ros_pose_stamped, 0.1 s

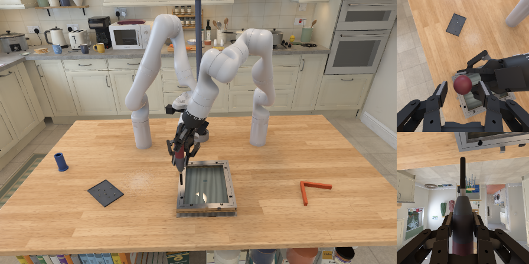R 514 -86 235, 89 -15 -42, 17 99 0, 35. L 524 -77 321, -15 -40 -91, -94 34 0, 58. Camera 1246 -21 798, -86 1 -52, 2 100 -2
right_pose: {position: {x: 0.5144, y: -0.0859, z: 0.2349}, orientation: {x: 0.070, y: 0.840, z: -0.046, w: 0.536}}
right_gripper: {position: 0.0345}
left_pose: {position: {x: 0.5238, y: -0.0772, z: 0.3213}, orientation: {x: 0.560, y: -0.800, z: 0.123, w: 0.179}}
left_gripper: {position: 0.0579}

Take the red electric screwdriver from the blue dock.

right_pose: {position: {x: 0.5143, y: -0.0859, z: 0.2359}, orientation: {x: 0.070, y: 0.840, z: -0.046, w: 0.536}}
right_gripper: {position: 0.0247}
left_pose: {position: {x: 0.5218, y: -0.0844, z: 0.3060}, orientation: {x: 0.561, y: -0.799, z: 0.124, w: 0.178}}
